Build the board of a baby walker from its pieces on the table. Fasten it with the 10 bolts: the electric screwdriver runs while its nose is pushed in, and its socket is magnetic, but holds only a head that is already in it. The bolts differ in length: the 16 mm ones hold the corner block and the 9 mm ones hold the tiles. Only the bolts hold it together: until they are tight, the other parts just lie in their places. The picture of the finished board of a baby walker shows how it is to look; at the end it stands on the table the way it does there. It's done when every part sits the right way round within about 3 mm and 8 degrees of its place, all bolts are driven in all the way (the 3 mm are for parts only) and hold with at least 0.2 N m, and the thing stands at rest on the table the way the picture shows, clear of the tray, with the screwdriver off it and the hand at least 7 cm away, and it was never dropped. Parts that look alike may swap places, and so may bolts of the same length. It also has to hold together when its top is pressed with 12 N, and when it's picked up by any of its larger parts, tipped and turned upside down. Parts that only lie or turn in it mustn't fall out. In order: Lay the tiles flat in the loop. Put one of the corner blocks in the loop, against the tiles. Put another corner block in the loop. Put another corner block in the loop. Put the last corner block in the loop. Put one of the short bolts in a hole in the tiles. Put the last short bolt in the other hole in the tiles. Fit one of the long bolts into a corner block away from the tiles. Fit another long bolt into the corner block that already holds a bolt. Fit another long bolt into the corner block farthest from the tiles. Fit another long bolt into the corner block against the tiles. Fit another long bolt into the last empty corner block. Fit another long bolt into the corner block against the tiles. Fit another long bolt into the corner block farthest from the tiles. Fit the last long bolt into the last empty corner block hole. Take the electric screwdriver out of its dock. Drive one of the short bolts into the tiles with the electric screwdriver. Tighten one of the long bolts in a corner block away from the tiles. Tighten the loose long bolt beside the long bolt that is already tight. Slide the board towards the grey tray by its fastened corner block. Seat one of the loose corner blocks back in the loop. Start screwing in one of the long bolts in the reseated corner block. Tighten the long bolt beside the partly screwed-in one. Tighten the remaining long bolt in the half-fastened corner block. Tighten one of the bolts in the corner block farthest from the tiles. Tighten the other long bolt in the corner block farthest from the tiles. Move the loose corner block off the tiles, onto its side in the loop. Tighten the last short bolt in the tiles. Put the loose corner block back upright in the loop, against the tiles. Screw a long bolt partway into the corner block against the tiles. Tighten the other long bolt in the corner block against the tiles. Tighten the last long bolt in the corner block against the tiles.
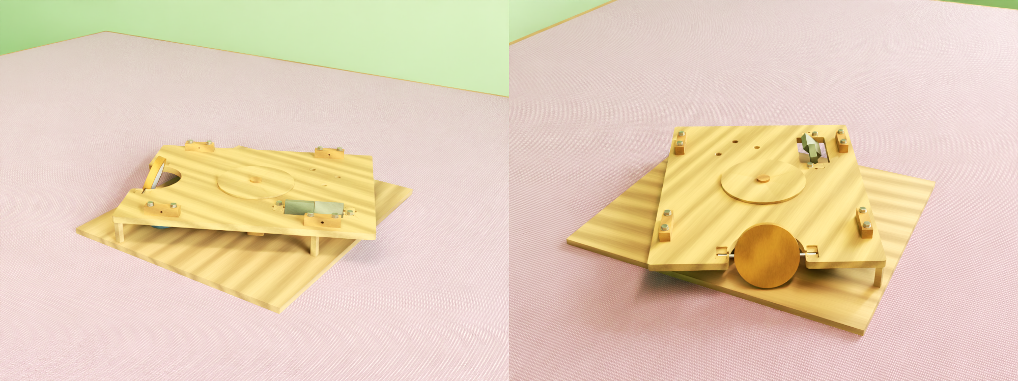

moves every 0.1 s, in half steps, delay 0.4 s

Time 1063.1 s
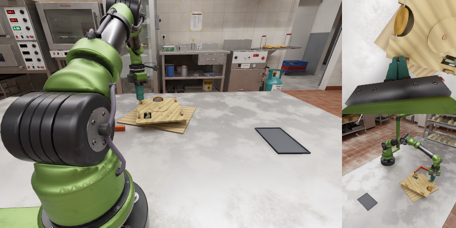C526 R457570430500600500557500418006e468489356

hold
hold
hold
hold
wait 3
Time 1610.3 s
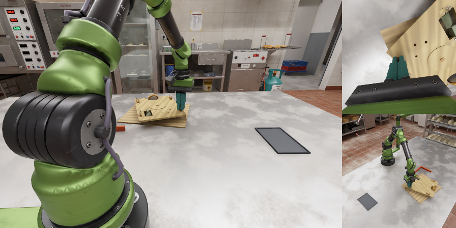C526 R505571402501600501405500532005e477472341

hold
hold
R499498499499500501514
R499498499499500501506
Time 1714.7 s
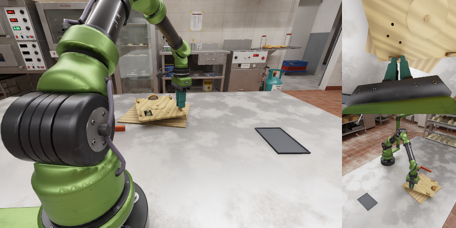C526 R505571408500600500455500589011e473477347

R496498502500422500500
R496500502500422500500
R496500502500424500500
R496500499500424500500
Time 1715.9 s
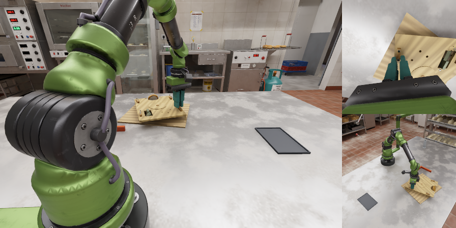C526 R502571409500600500418500442011e484476343

R500500497501422499500
R500500497499422499500
R500500497499422499500
R500500497500422500500
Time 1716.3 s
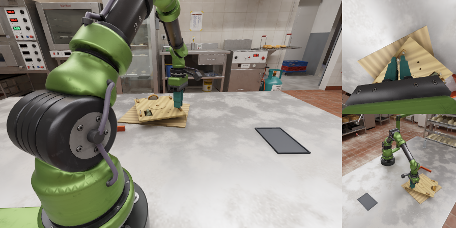C526 R502571408500600500462500407011e487476341

R501500496500424500500
R500500497500436500500
R501500499500452500500
R501500499500472500500
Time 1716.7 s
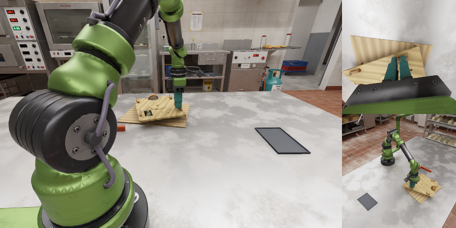C526 R502571407501600500519500402011e490476340

hold
R500500500
hold
hold
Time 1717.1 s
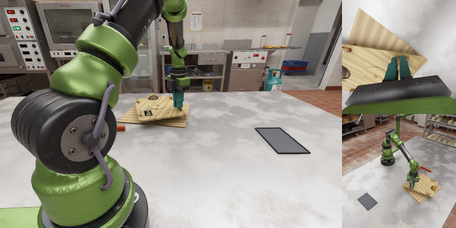C526 R502571407501600500562500421011e493476339

hold
hold
hold
hold
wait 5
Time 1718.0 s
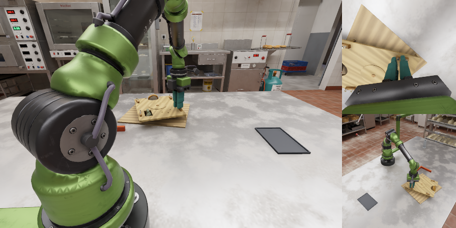C526 R502571407500600500565500424011e493476338

R500500500500500500497
R500500500500500500508
hold
hold
R500500500500500500497
R500500500500500500497
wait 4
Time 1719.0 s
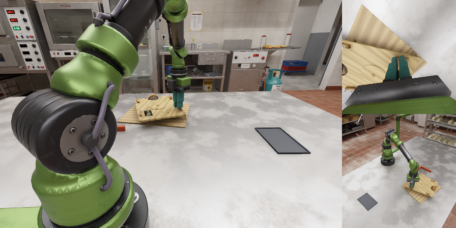C526 R502571407500600500565500424009e493476338

R500500500500504500500
R500500500500520500500
R499500501500538500500
R499500501500556500500
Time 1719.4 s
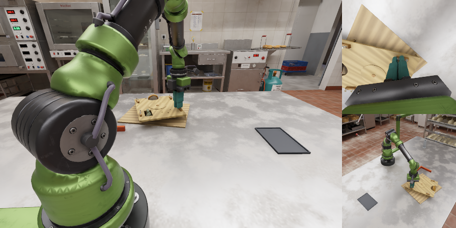C526 R502571407500600501565500424006e493476338

R499500501500570500500
R500500503499578501500
R500500503499578501500
R500500503500578500500
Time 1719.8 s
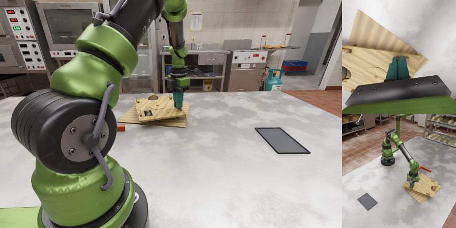C526 R502571407500600501554500416006e493476339

R502500504500578500500
R502500504500578500500
R503500503499578499500
R503500503499578499500
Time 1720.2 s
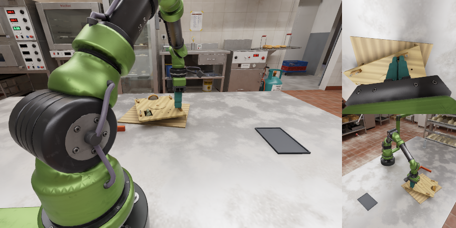C526 R502571408500600500502500400006e489476340

R504498501500576500500
R504498501500576500500
R504498501500578500500
R504498501500578500500
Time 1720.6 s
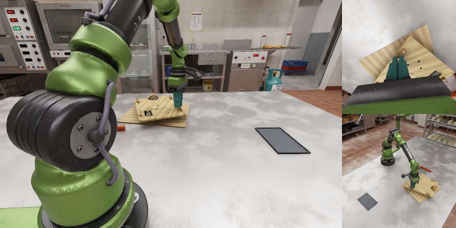C526 R502571409500600500448500415006e486476342

R504500501501578499500
R504500501499578499500
R503500500500576500500
R503498500500576500500
